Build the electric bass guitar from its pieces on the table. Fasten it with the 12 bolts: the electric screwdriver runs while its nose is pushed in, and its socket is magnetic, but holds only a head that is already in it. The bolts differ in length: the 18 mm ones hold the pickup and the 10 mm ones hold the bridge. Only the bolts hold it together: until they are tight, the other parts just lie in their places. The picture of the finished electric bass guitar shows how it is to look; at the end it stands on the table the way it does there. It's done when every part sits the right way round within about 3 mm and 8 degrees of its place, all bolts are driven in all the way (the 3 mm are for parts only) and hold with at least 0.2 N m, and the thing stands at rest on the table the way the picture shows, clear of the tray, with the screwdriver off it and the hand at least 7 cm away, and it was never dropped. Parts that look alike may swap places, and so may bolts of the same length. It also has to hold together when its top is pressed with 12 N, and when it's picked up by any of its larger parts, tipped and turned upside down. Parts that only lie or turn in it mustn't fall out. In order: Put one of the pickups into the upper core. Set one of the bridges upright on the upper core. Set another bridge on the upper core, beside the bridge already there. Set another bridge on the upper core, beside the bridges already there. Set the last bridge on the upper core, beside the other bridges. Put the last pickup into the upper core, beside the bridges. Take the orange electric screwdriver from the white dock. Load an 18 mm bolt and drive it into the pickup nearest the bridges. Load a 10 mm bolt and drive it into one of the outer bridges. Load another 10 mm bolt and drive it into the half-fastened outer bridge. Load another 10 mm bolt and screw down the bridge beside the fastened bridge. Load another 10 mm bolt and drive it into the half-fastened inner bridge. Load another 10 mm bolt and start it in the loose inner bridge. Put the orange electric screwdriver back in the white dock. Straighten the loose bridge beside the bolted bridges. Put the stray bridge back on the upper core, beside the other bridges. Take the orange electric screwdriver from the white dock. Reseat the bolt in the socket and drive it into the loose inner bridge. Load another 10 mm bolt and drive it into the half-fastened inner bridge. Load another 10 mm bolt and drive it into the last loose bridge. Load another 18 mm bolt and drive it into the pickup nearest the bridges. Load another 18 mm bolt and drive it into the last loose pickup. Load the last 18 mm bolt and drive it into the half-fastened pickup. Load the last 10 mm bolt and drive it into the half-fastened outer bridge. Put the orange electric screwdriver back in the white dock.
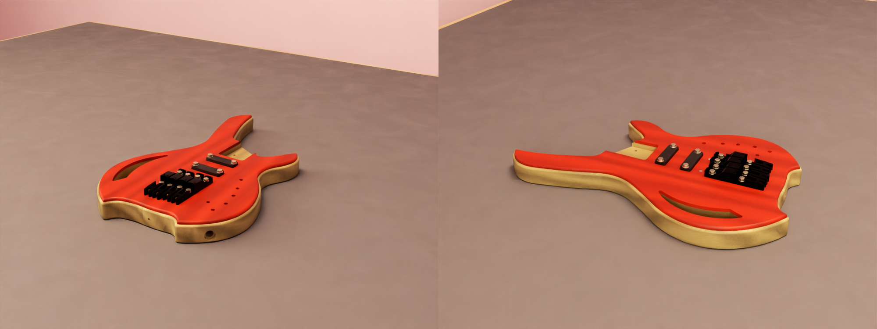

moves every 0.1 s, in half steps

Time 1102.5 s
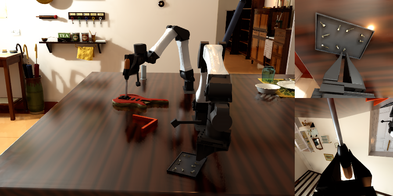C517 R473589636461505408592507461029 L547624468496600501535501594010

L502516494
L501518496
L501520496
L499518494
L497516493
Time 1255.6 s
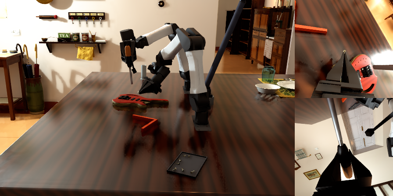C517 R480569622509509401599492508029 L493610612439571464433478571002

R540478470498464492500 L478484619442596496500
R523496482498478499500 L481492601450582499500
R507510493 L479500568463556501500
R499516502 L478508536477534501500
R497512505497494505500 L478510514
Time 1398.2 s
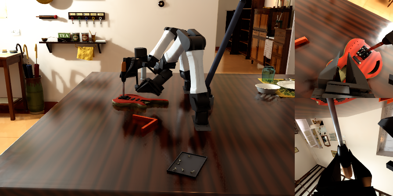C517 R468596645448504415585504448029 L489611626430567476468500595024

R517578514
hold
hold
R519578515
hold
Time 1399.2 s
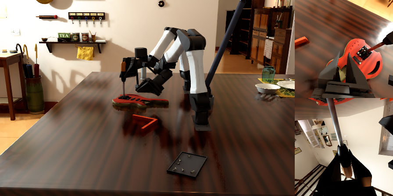C517 R468596646447504416585502447029 L489611626430567476468500595024

R519576511
hold
hold
hold
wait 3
R519576511
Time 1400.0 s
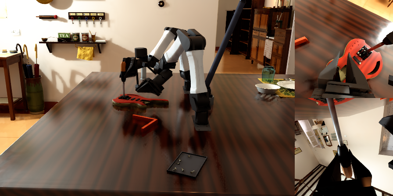C517 R468596646447504416585502447029 L489611626430567476468500595024

hold
hold
R515574513
hold
hold
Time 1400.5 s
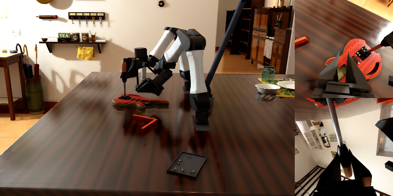C517 R469597645449506414586503449029 L489611626430567476468500595024

hold
R514566512516502480500
R512556511516500484500
R509540508514500490500
R503520507511500498500
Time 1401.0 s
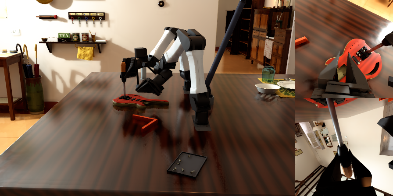C517 R468596646447506416584500447029 L489611626430567476468500595024

R499504504508500503500
R495496504507498507500
R496494502506498509500
R496496502
hold
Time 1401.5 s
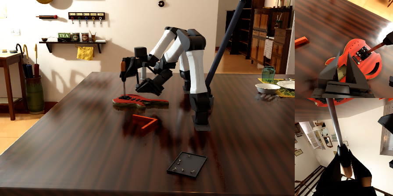C517 R468595646447505416585500447029 L489611626430567476468500595024

hold
hold
hold
hold
hold
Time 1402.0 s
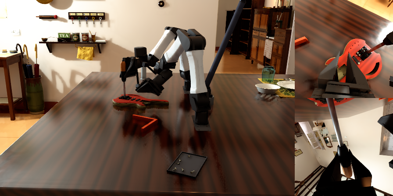C517 R468595646447505416585500447029 L489611626430567476468500595024

hold
hold
hold
hold
hold
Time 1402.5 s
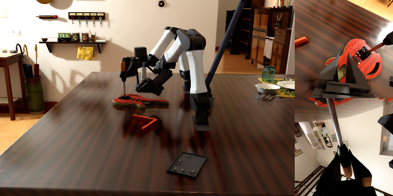C517 R468595646447505415585500447029 L489611626430567476468500595024

hold
hold
hold
hold
hold
hold
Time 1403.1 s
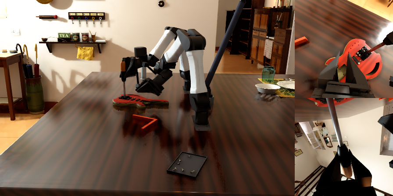C517 R468595646447505416585500447029 L489611626430567476468500595024

hold
hold
hold
hold
hold
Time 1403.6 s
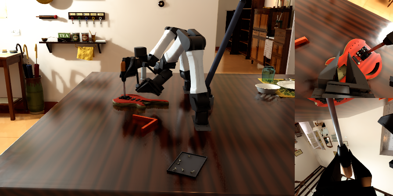C517 R468595646447505416585500447029 L489611626430567476468500595024

hold
hold
hold
hold
hold
hold
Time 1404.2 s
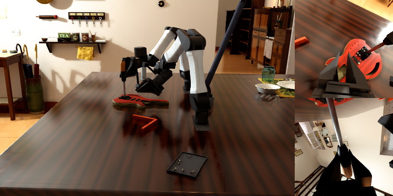C517 R468595646447505416585500447029 L489611626430567476468500595024

hold
hold
hold
hold
hold
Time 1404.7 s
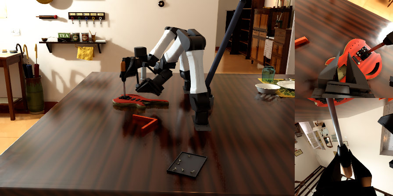C517 R468595646447505416585500447029 L489611626430567476468500595024

hold
hold
hold
hold
hold
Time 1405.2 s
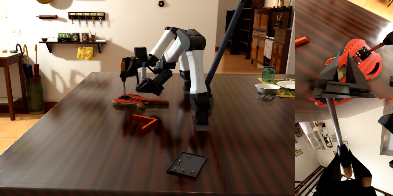C517 R468595646447505416585500447029 L489611626430567476468500595024

hold
hold
hold
hold
hold
hold
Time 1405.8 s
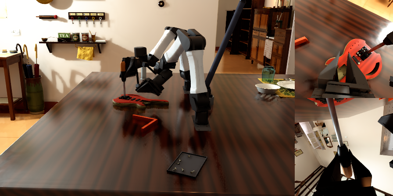C517 R468595646447505416584500447029 L489611626430567476468500595024

hold
hold
hold
hold
hold
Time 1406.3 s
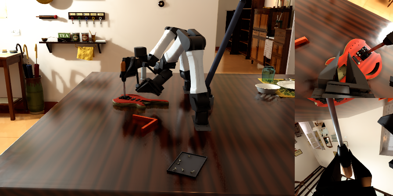C517 R468595646447505415585500447029 L489611626430567476468500595024

hold
hold
hold
hold
hold
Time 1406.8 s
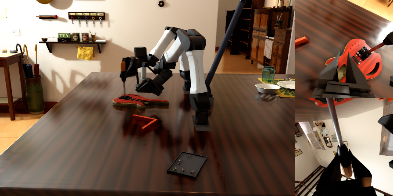C517 R468595646447505415585501447029 L489611626430567476468500595024

hold
hold
hold
hold
hold
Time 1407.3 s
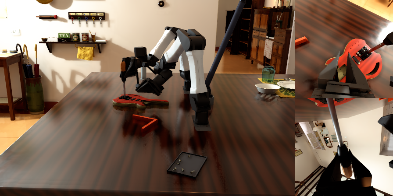C517 R468595646447506415585501447029 L489611626430567476468500595024

hold
hold
hold
hold
hold
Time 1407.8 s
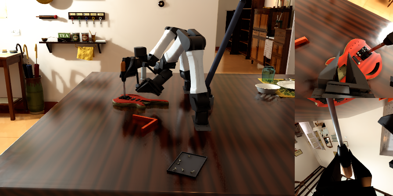C517 R468595646447506415585501447029 L489611626430567476468500595024

hold
hold
hold
hold
hold
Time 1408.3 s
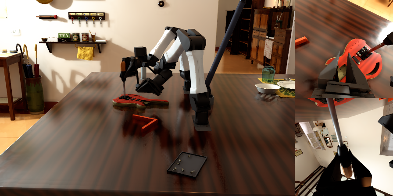C517 R468595646447506415585500447029 L489611626430567476468500595024

hold
hold
hold
hold
hold
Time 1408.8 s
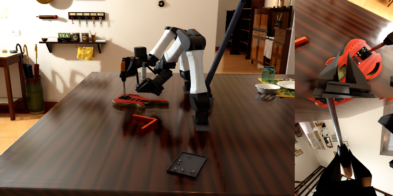C517 R468595646447506416585500447029 L489611626430567476468500595024

hold
hold
hold
hold
hold
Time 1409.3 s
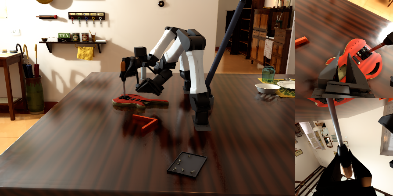C517 R468595646447506416585500447029 L489611626430567476468500595024

hold
hold
hold
hold
hold
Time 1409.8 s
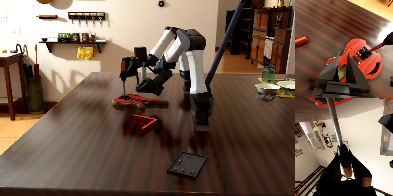C517 R468595646447506416585500447029 L489611626430567476468500595024

hold
hold
hold
hold
hold
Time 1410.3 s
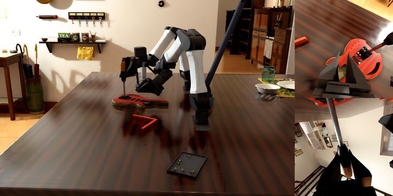C517 R468595646447506416585500447029 L489611626430567476468500595024

hold
hold
hold
hold
hold
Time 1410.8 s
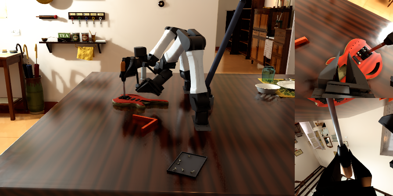C517 R468595646447506416585500447029 L489611626430567476468500595024

hold
hold
hold
hold
hold
hold
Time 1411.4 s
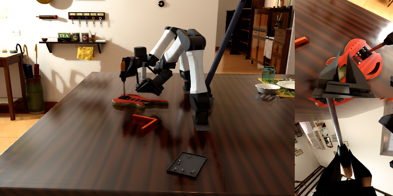C517 R468595646447506416585500447029 L489611626430567476468500595024

hold
hold
hold
hold
hold
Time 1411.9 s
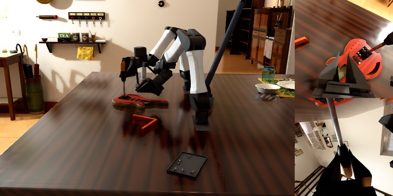C517 R467595646447506416584500447029 L489611626430567476468500595024

hold
hold
hold
hold
hold
hold
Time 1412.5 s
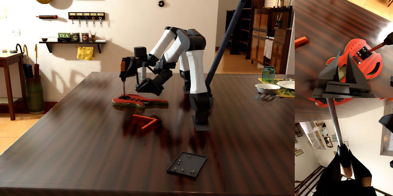C517 R467595646447506416584500446029 L489611626430567476468500595024

hold
hold
hold
hold
hold
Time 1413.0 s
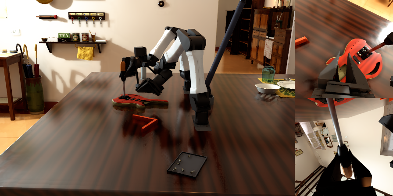C517 R467595646447506416584500446029 L489611626430567476468500595024

hold
hold
hold
hold
hold
hold
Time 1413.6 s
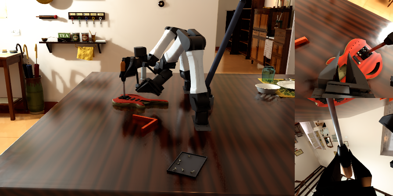C517 R467595646446506416584500446029 L489611626430567476468500595024

hold
hold
hold
hold
hold
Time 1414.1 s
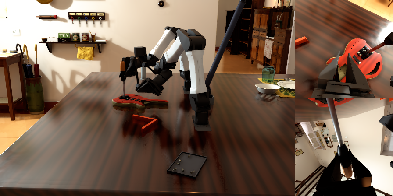C517 R467595646446506416584500446029 L489611626430567476468500595024

hold
hold
hold
hold
hold
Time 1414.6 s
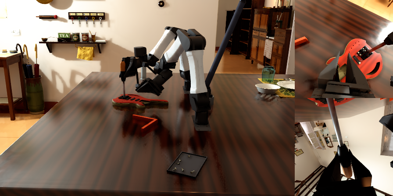C517 R467595646446506416584500446029 L489611626430567476468500595024

hold
hold
hold
hold
hold
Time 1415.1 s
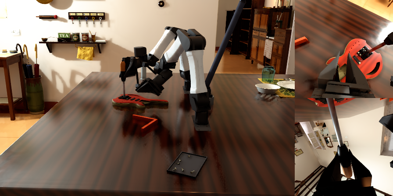C517 R467595646446506416584501446029 L489611626430567476468500595024

hold
hold
hold
hold
hold
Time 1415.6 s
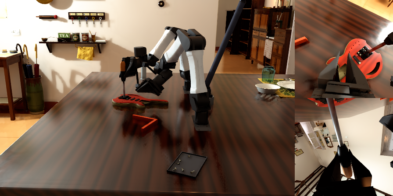C517 R467595646446506416584500446029 L489611626430567476468500595024

hold
hold
hold
hold
hold
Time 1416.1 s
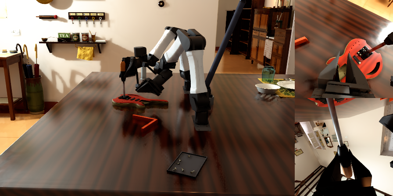C517 R467595646446506416584501446029 L489611626430567476468500595024

hold
hold
hold
hold
hold
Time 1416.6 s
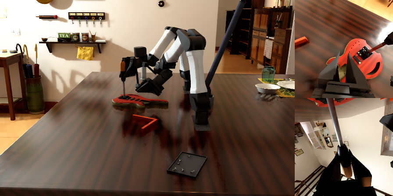C517 R467595646446506416584500446029 L489611626430567476468500595024

hold
hold
hold
hold
hold
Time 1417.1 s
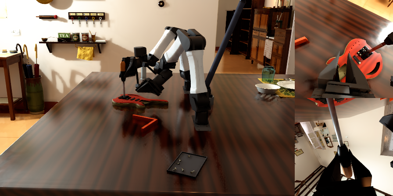C517 R467595646446506416584501446029 L489611626430567476468500595024

hold
hold
hold
hold
hold
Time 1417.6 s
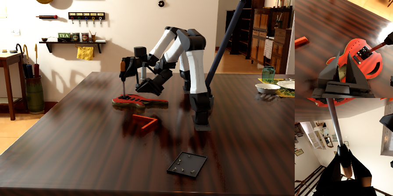C517 R467595646446506416584500446029 L489611626430567476468500595024

hold
hold
hold
hold
hold
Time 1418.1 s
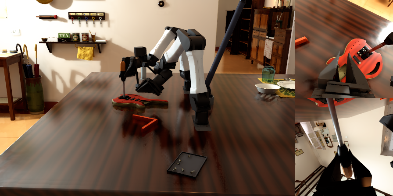C517 R467595646446506416584500446029 L489611626430567476468500595024

hold
hold
hold
hold
hold
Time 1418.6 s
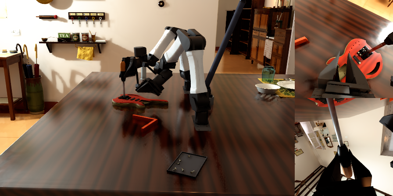C517 R467595646446506416584501446029 L489611626430567476468500595024

hold
hold
hold
hold
hold
